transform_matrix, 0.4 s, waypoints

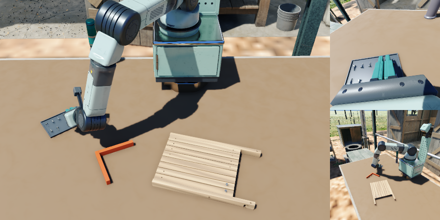R 227 -436 21, -70 -52 -49, -60 80 0, 6. Camera 1209 -91 915, -74 0 -67, 1 100 0
matrix: -0.389 -0.600 -0.699 0.227 -0.292 0.800 -0.524 -0.436 0.874 0.001 -0.486 0.021; gripper: 0.006

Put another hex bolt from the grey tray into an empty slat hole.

matrix: -0.397 -0.600 -0.694 0.229 -0.298 0.800 -0.521 -0.432 0.868 0.000 -0.496 0.040; gripper: 0.000
